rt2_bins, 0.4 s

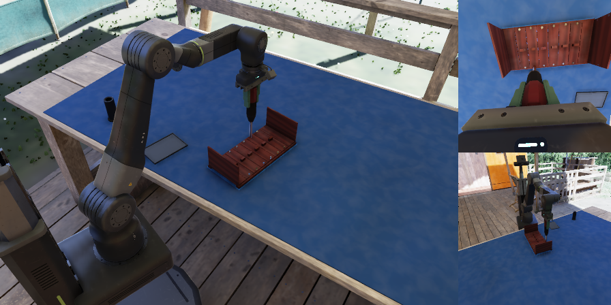R 644 74 179, 0 0 -100, -99 -13 0, 34. Base. Camera -75 -755 958, 44 59 -68, 79 -61 -2

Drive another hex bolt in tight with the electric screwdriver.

0 142 130 146 128 128 128 255 128 128 128
